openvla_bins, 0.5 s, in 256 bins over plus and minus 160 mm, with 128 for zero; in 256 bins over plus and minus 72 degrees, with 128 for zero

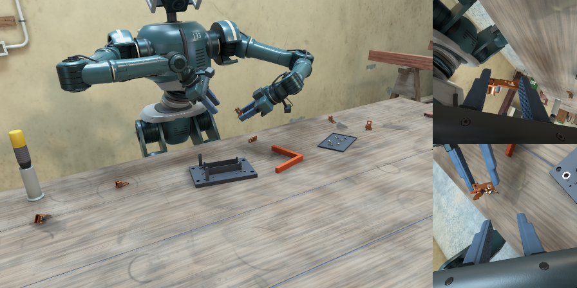R -5 -131 1177, 59 61 54, -14 73 -67, 34. L 100 -109 1228, -71 43 55, -21 62 -76, 39. Base. Camera 529, -6 -92 -40

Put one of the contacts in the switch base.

146 118 137 128 128 122 79 110 130 118 142 117 126 68 128 128 128
